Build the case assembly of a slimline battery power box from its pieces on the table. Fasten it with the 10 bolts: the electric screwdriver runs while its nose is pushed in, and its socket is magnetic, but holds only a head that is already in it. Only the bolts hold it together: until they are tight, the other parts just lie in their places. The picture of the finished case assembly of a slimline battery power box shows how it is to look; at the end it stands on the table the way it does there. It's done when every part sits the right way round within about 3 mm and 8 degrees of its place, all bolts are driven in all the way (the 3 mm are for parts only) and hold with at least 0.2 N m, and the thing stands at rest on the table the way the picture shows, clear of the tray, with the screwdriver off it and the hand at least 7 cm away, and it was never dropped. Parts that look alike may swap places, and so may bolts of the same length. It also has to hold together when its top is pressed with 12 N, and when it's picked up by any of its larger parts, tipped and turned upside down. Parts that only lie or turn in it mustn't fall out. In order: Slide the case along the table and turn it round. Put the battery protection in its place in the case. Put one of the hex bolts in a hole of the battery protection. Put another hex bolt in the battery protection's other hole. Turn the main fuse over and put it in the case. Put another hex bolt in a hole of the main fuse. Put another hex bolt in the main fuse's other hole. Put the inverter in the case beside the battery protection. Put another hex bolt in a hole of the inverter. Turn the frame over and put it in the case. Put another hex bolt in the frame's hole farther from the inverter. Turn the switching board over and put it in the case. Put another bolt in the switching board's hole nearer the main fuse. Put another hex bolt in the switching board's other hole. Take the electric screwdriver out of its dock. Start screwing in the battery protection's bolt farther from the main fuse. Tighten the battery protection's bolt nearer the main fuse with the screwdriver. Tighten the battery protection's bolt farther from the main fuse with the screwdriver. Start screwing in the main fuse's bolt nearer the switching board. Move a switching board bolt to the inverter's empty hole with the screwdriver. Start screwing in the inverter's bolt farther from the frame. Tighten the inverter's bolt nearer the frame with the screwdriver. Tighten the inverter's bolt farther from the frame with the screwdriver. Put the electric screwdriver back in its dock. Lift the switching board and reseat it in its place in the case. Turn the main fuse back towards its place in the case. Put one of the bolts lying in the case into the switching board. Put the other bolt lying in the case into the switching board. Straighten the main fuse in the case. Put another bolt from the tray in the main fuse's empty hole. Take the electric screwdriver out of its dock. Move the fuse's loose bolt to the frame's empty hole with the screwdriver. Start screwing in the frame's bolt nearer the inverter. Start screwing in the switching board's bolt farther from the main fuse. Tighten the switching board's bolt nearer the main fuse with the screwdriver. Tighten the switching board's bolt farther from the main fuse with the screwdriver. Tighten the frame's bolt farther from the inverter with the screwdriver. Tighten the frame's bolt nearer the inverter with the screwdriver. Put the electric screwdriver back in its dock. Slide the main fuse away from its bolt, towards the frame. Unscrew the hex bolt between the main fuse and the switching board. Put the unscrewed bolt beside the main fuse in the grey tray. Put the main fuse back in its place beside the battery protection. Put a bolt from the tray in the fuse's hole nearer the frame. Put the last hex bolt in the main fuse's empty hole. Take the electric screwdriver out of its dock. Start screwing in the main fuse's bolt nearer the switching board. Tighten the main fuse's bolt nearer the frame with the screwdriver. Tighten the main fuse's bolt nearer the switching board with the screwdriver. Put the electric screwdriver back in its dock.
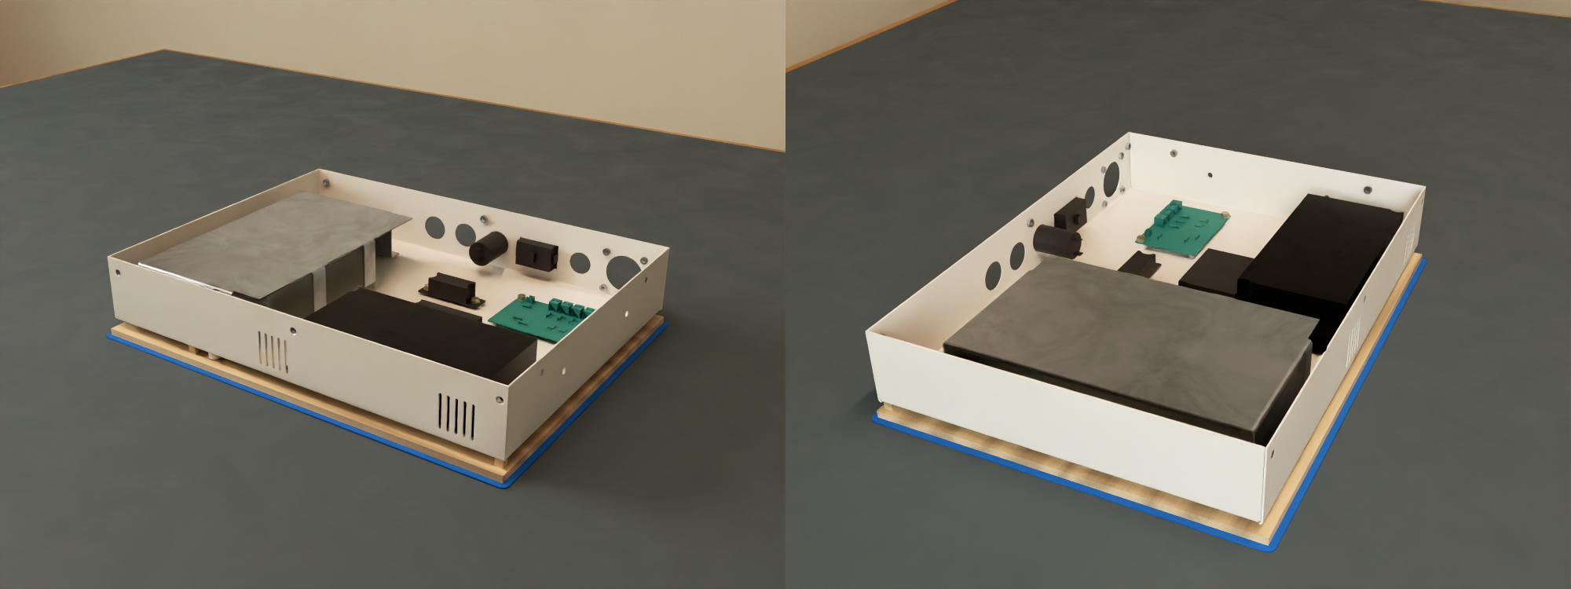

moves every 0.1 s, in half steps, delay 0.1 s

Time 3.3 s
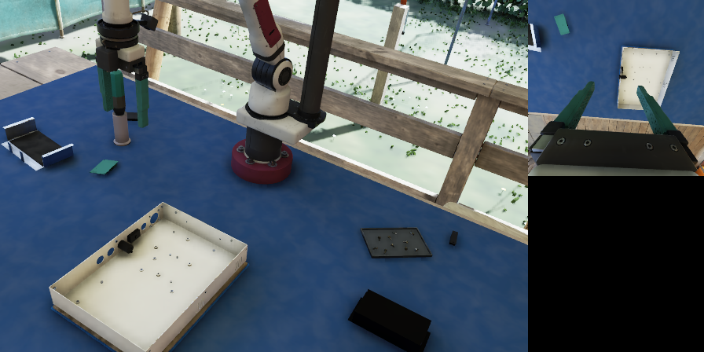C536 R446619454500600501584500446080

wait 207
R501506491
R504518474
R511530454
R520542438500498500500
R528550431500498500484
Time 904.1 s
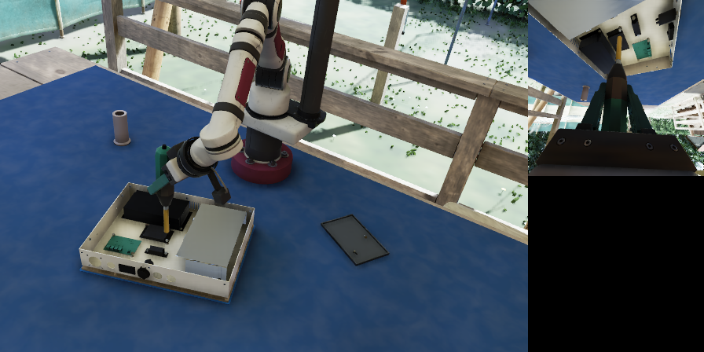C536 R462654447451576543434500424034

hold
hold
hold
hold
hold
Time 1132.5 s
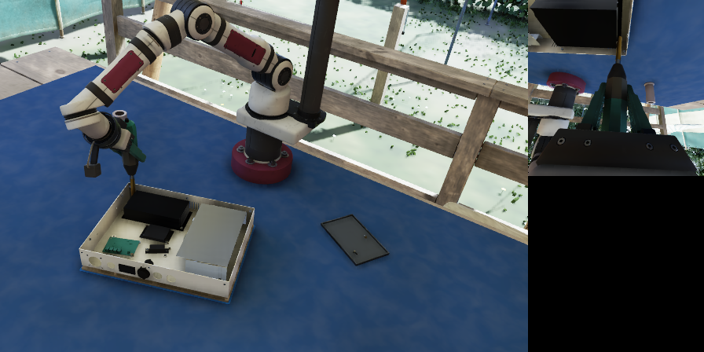C536 R442660482518576562404500528034

hold
hold
hold
hold
hold
hold
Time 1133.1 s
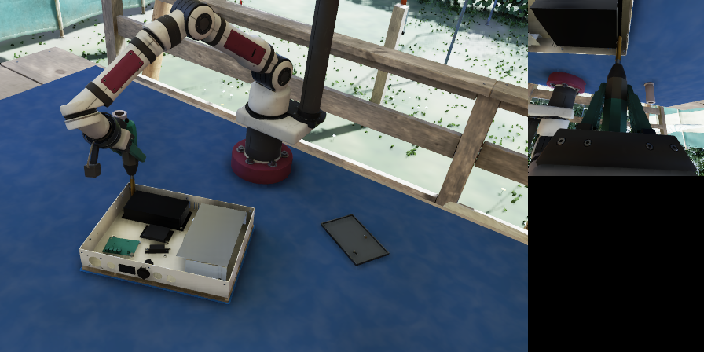C536 R442660482518576562404500528034

hold
hold
hold
hold
hold
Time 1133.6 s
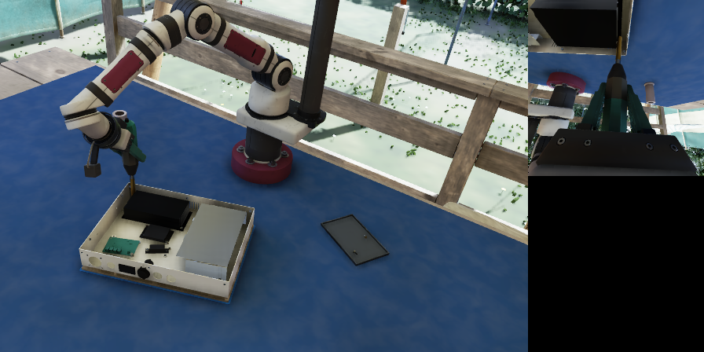C536 R442660482518576562404500528034

R500498500
hold
R502498501
R503498500
R501500498
R500502500
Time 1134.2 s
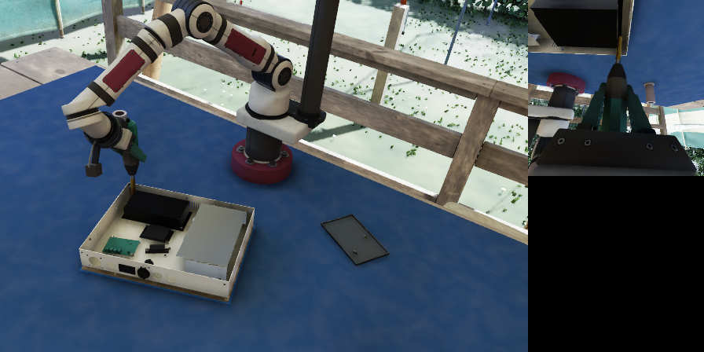C536 R442660482517576562404500528034

hold
hold
hold
hold
hold
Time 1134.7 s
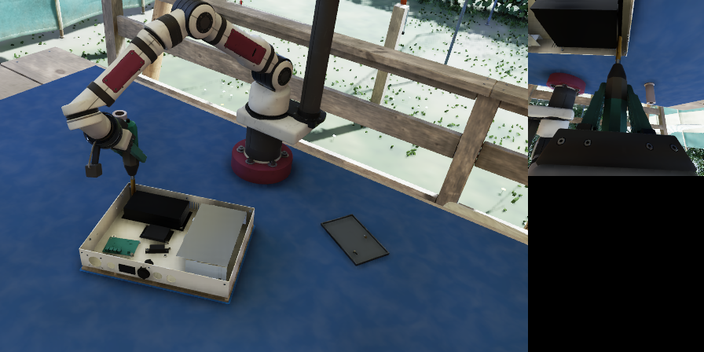C536 R442661482518577562404500528034

hold
hold
hold
hold
hold
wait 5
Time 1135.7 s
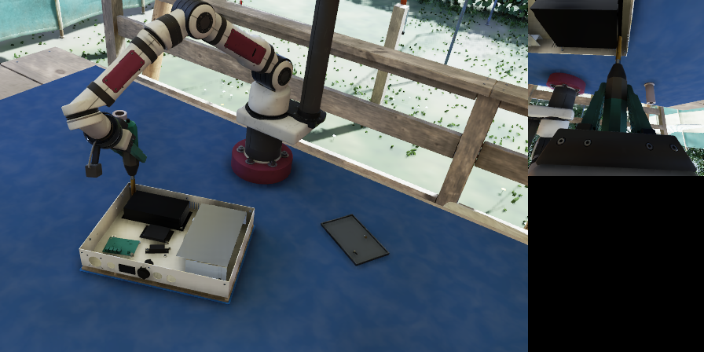C536 R442661482518577562404500528034

hold
hold
hold
hold
hold
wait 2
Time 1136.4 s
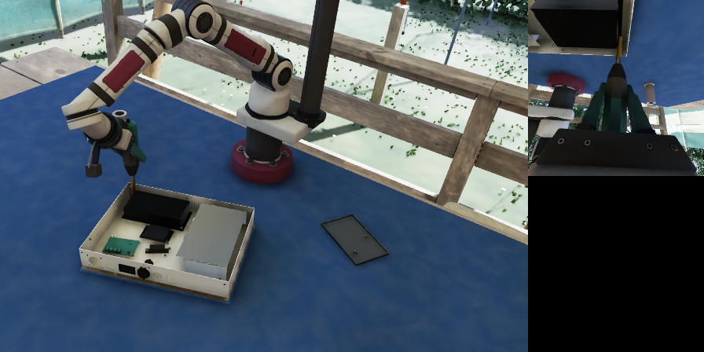C536 R442661482518577562404500528034

hold
hold
hold
hold
hold
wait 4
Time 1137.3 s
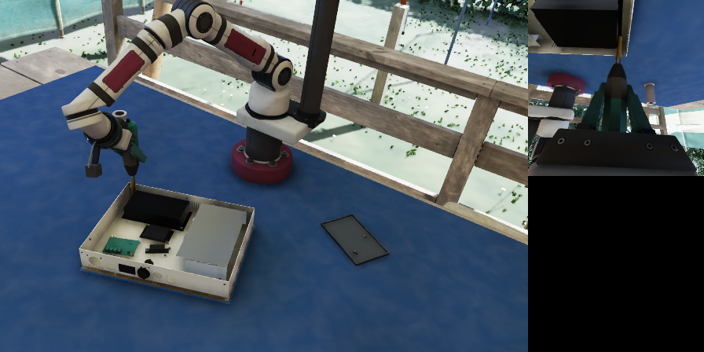C536 R442661482518577562404500528034

hold
hold
hold
hold
hold
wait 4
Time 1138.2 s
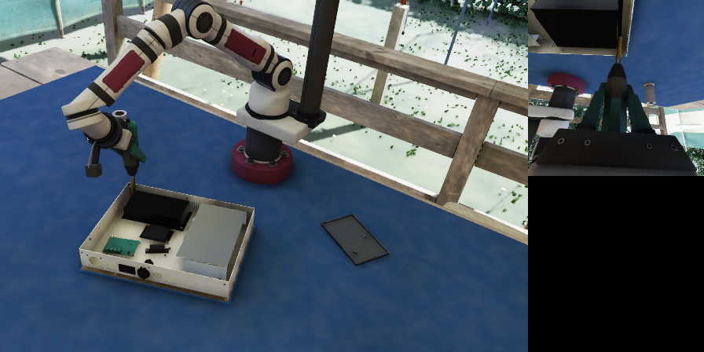C536 R442661482518577562404500528034

hold
hold
hold
hold
hold
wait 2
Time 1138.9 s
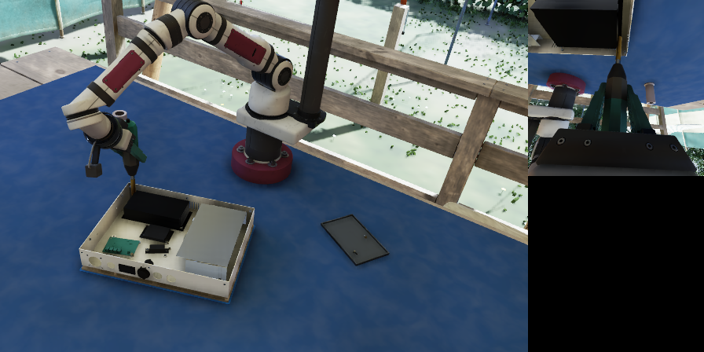C536 R442661482518577562404500528034

hold
hold
hold
hold
hold
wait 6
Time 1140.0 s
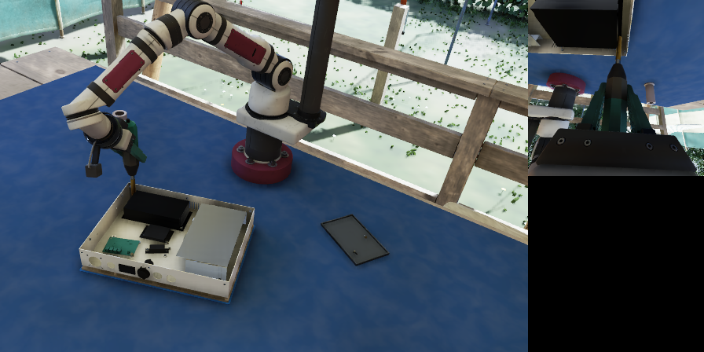C536 R442661482518577562404500528034

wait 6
R500498500
R500496500
R500494500
hold
R500498500
R499502502
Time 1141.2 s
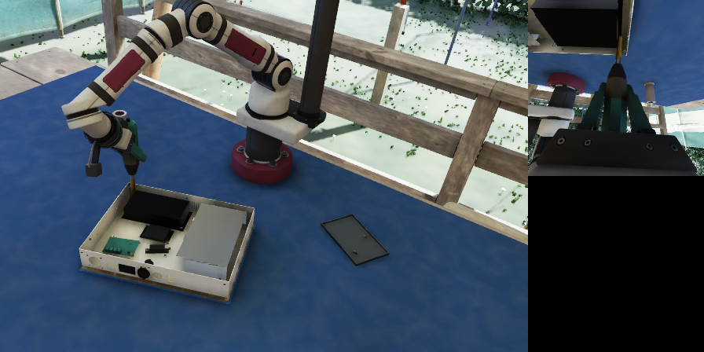C536 R442660482517576562404500528034

hold
R500500500
hold
hold
hold
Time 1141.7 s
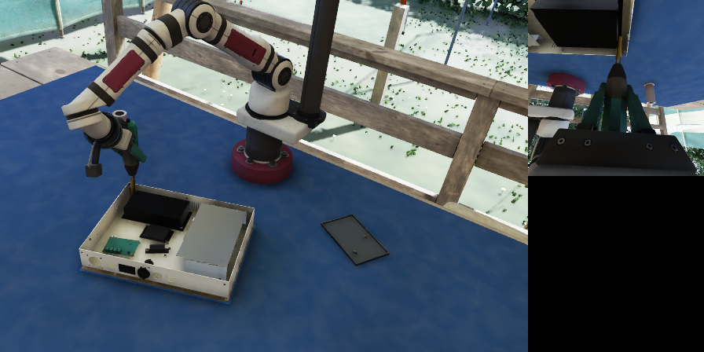C536 R442661482518577562404500528034

hold
hold
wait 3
R499498502
R499496502
R499494502
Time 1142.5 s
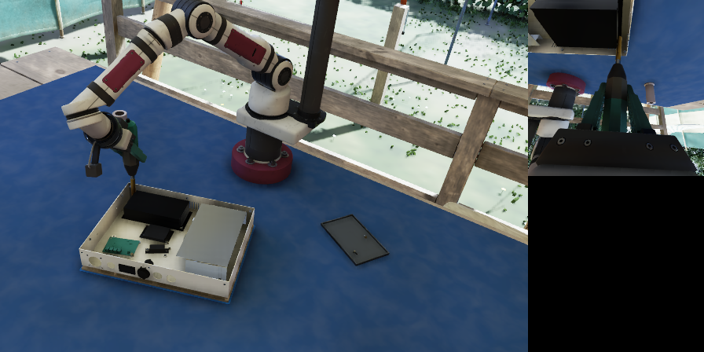C536 R442661482518577562404500528034

hold
R498500499
R498502499
R500502500
hold
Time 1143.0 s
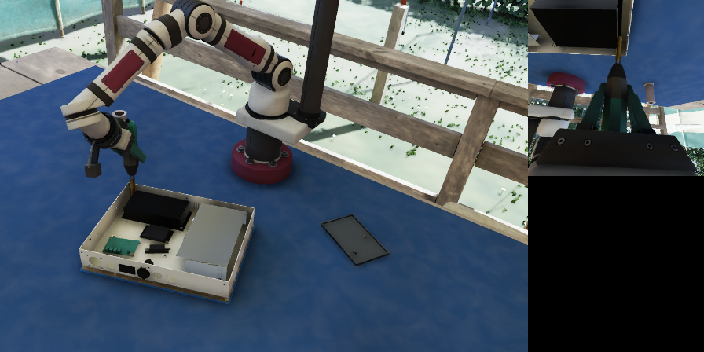C536 R442661482518577562404500528034

hold
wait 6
R500496500
hold
R499496502
R500498503
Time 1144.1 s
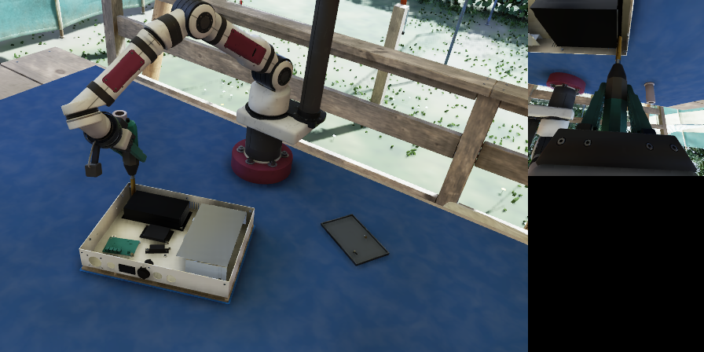C536 R442660482518577562404500528034

R499500502
R500502500
hold
hold
hold
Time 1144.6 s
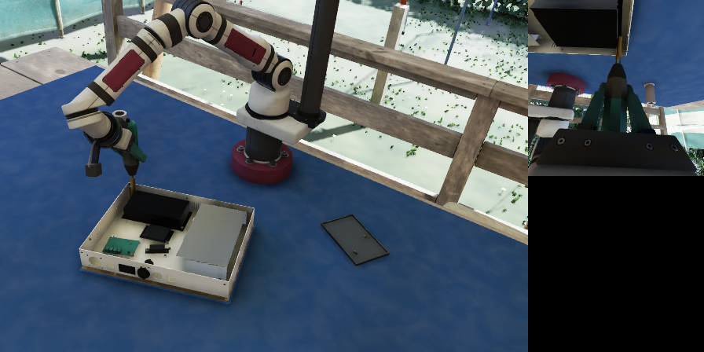C536 R442661482518577562404500528034

hold
hold
hold
hold
hold
R499498502
